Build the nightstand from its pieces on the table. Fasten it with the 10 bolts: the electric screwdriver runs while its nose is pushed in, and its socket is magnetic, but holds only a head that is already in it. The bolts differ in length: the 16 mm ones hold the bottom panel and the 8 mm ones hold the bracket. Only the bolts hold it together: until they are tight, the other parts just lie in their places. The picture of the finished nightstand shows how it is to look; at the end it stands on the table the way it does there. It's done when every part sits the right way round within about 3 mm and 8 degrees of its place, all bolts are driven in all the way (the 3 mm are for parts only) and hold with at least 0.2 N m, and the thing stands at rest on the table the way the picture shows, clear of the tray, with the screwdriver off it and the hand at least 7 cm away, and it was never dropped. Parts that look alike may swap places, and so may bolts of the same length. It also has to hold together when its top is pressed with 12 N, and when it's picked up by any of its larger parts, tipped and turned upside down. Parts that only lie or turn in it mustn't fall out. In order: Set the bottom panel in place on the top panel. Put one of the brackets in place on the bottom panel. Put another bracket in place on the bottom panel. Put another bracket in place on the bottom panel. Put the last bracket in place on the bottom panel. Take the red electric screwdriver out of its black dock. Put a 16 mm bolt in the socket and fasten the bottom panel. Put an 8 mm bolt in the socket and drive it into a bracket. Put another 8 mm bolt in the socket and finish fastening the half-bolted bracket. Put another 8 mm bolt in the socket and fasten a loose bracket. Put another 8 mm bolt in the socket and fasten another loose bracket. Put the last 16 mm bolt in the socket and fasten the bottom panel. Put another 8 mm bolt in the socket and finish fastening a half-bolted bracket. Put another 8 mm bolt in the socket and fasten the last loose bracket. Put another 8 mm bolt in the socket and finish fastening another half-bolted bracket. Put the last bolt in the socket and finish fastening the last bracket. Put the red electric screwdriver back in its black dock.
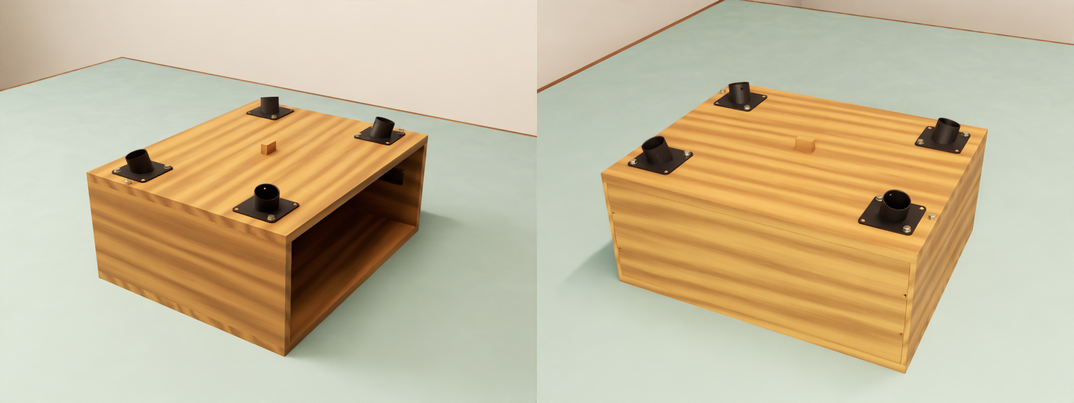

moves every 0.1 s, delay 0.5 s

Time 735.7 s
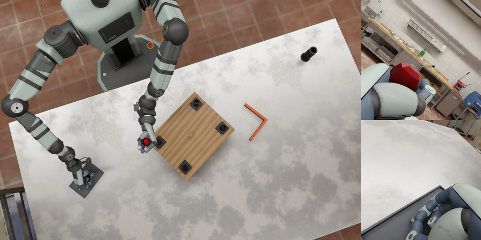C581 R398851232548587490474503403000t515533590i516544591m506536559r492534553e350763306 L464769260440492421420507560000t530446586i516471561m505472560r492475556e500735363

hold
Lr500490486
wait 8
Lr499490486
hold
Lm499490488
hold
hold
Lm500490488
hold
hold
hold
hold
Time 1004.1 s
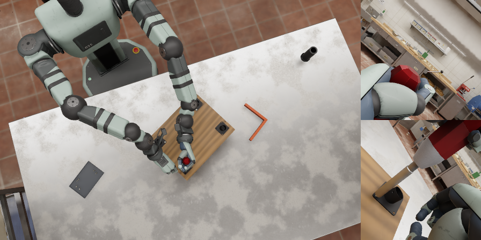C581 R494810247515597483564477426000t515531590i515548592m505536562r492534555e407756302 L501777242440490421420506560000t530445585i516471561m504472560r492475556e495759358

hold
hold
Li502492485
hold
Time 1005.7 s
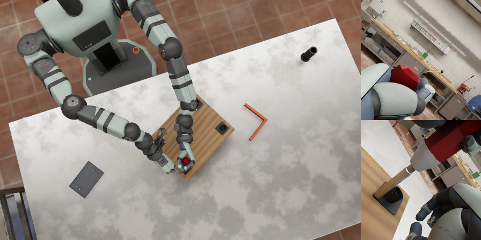C581 R493810247515597483564477426000t515531590i515548592m505536562r492534555e407756302 L500778242440490421420507560000t531445586i516471561m504472560r493475556e494760357

R494501500
R488503498501500500500 Lt498495497
R476506496503499499500e475504483 L499506502
R465508494505499499500
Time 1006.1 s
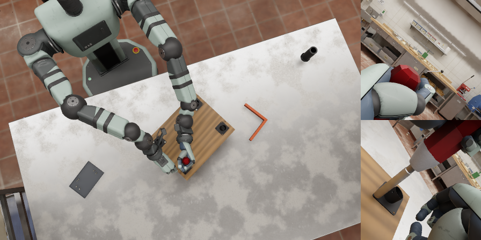C581 R493810247515597483564477426000t515531590i515548592m505536562r492534555e407756302 L500778242440490421420507560000t531445585i516471560m504472560r493475556e494761357

R456511491506499499500
R452512490507499498500 Lr499490487
R450514490508499498500 L500506502i501492484
R450514490507499498500
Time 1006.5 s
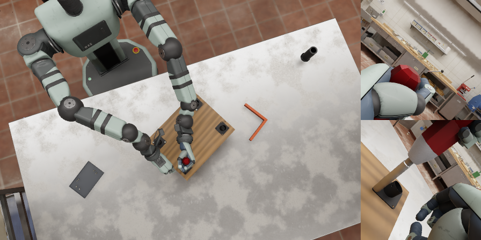C581 R490811247515597484564478426000t515531590i515548592m505536562r492534555e405756300 L501778242440490421420507560000t531445585i516471560m504472560r493475556e494761357

R451514491507499499500e456510491 L500506502
R450514491507499499500
R451514490507499498500
R451515490507499499500 L500507502m501490489
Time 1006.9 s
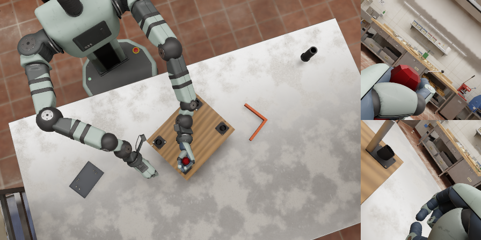C581 R471816243518598493564483425000t515531590i515548592m505536562r492534555e386757291 L500779242440491421420507560000t531445586i517471561m504472560r492475556e494761357

R451513490507499499500
R450513490507499498500
R451513490508499498500e472510505 Lm500490489
R452513491507498499500
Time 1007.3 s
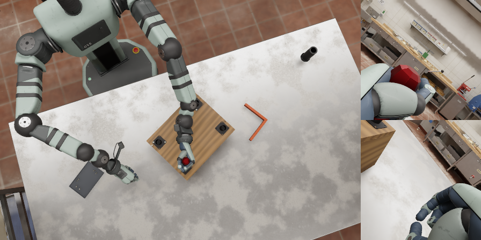C581 R452821240520598502565488425000t515531590i515548592m505536562r492534555e365760287 L500779242440491421420507560000t531445586i516471561m504472560r492475556e494761357

R451513491507498499500 L501507502
R451512490507499498500
R452514491507499499500
R452514491507499499500 L501506502
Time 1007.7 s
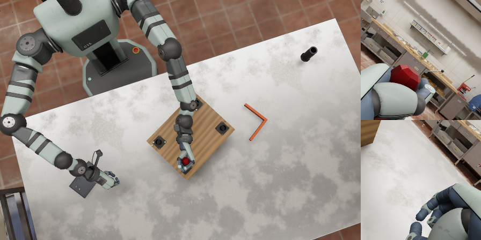C581 R428828235523596513566495425000t515531590i515548592m505536562r492534555e349762288 L500779242440491421420507560000t531445586i516471561m505472560r492475556e494761357

R452514491507499499500
R451514491507499499500
R456512491506499499500 Lm499490489
R462511493505500499500e518514495
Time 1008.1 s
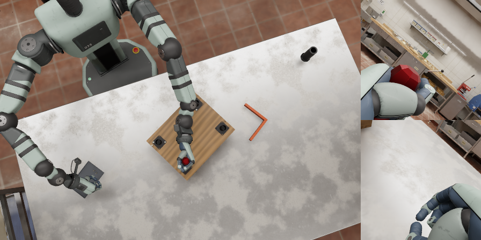C581 R407834231525594524567501426000t515531590i515548592m505536562r492534555e340766291 L500779242440491421420507560000t531445586i516471561m505472560r492475556e494761357

R473507495504500499500 L501507503
R483505498
R492502500501499500500 Li502492484
L500507502
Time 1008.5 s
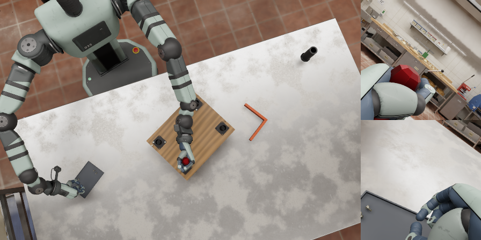C581 R386840227526590534569507428000t515531590i515548592m505536562r492534555e337768292 L500779242440491421420507560000t531445586i516471561m505472560r492475556e494762357

hold
hold
hold
Lr500490487
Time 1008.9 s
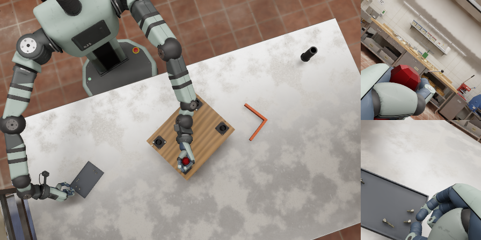C581 R375843225528588538569509428000t515531590i515548592m505536562r492534555e343773290 L500779242440491421420507560000t531445586i516471560m504472560r492475556e494761357

Lm500490489
hold
Lr499490487
hold
L501504502i501492484
L501500502
L501493503
L500486503
L500479503
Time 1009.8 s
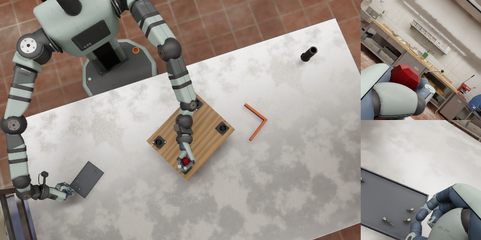C581 R375843225527588539570510429000t515531590i515548592m505536562r492534555e344774290 L500779242440491421420507560000t531445586i517471560m504472560r493475556e494761357

L499472504
L499480504
L500487503
L500494502m501490490
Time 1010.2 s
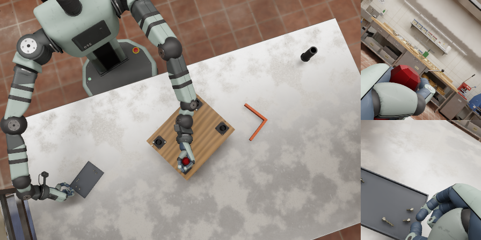C581 R375843225527588539570510429000t515531590i515548592m505536562r492534555e344774290 L500778242440491421420506560000t531445586i516471560m504472560r493475556e494759357

hold
L500498502
hold
hold
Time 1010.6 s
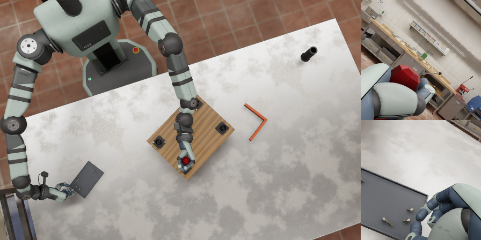C581 R375843225527588539570510429000t515531590i515548592m505536562r492534555e344773290 L500769242440490421420506560000t531445586i516471560m504472560r493475556e495753358

hold
hold
Lm500490489
hold
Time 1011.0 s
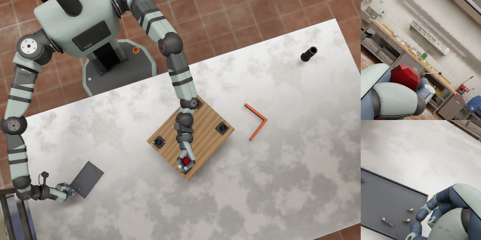C581 R375843225527588539570510429000t515531590i515548592m505536562r492534555e344773290 L500768242440490421420506560000t531445586i516471560m505472560r493475556e495752359

hold
hold
hold
Lm499490490
hold
hold
hold
hold
hold
Lt497495497
hold
Lm501490489
hold
Li502492485
hold
Lt498495497
hold
hold
hold
hold
Lr499490487
hold
Lm500490490
hold
hold
Lt499495497
hold
hold
Lm499490490
hold
hold
hold
hold
hold
Lm500490489
hold
hold
hold
hold
Lm501490490r499490488
hold
hold
Lt498495497
hold
hold
hold
Lm500490489
hold
hold
hold
hold
hold
hold
Lt497495497
Lm499490489
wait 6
Li501491485m500490490
hold
hold
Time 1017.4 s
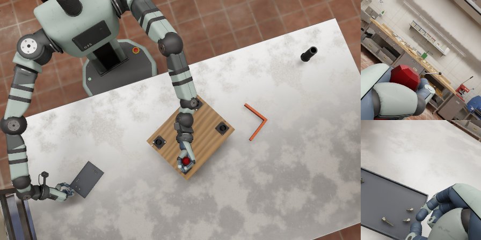C581 R375843225527588539570510429000t515531590i515548592m505536562r492534555e344773290 L500768242440490421420506560000t530445585i516471560m504472560r492475556e495752359

Lm501490489
hold
Lr500490487
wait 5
Lt499495497
hold
hold
R501500505
R503502507 Li502492485
R507505511 Lm500490490
R511508515
R510510516
R509510513500501501500
R506509509 Lm499490489
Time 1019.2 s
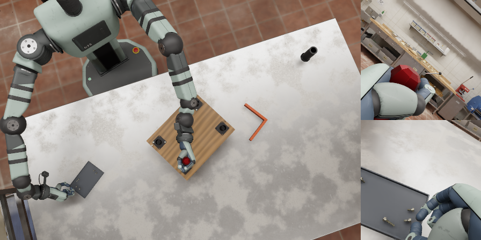C581 R376843225527588539570510429000t515531590i515548592m505536562r492534555e343773290 L500768242440490421420506560000t531445585i516471560m505472560r493475556e495752359

R503507506500500500500 Lr499490488
R501505503
R501503502
R500501502
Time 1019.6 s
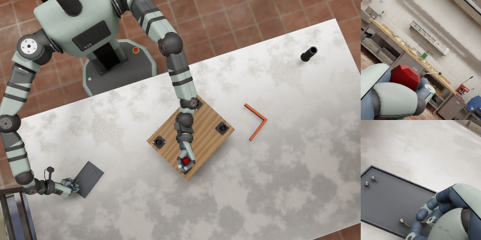C581 R379847230527588539570510429000t515531590i515548592m505536562r492534555e338773292 L500768242440490421420506560000t531445585i517471560m505472560r493475556e495752359

R500500502
hold
hold
Lm501490490
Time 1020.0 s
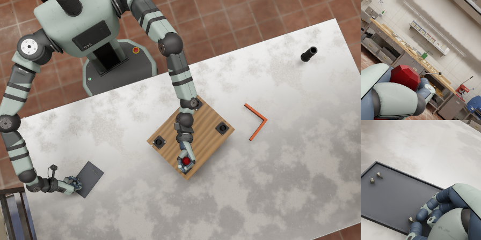C581 R381851232527588539569510429000t515531590i515548592m505536562r492534555e337775292 L500768242440490421420506560000t531445585i516471560m504472560r493475556e495753359

hold
Rt500499501
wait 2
Rt499499501
Lm500490489
Ri500501500
hold
Lt498494497
hold
R501499503
Ri500499500
hold
Lm499490489
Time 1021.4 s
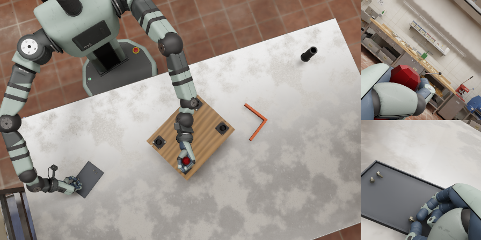C581 R381851232527588539569510429000t515531590i515549591m505536563r492534555e337775292 L500768242440490421420506560000t531445586i516471560m505472560r493475556e495753359

Lt497494496
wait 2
Rt500499501
hold
Lr499490487
Li501492485m500490490
hold
Rt500498501
Rt500502500i500497500 Lm501490489
Rt500504500i500495500
hold
Rt500504500i501496500 Lt498495497
Rt500500499i500499499
